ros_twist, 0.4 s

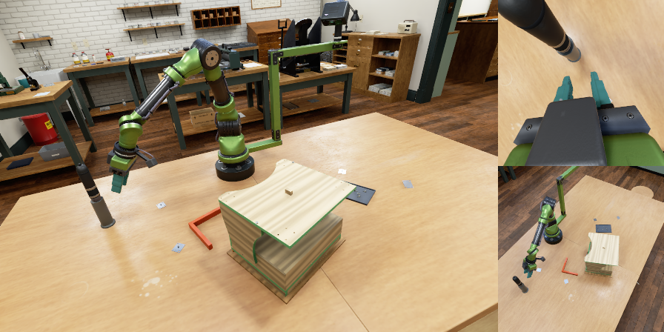R 123 -431 901, -13 -44 -89, -95 32 -2, 35. Camera 957 -238 1350, -83 26 -50, 35 93 -9

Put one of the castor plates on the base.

twist: {linear: {x: -0.036, y: 0.175, z: -0.113}, angular: {x: 0.37, y: -0.18, z: -0.76}}
gripper: {position: 0.015}
